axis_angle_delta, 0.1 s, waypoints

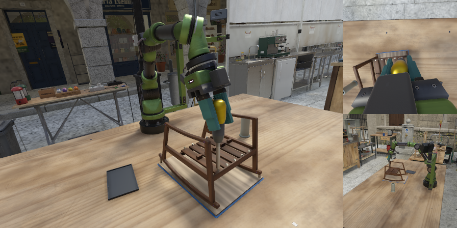R 587 -53 248, 36 7 -93, 18 -98 -1, 39. Camera 871 -317 416, -84 41 -35, 47 88 -9

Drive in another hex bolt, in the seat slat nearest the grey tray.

position: 0.1 0.1 -0.2; rotation: 0.22 0.97 -0.09 0.5; gripper: 2.9
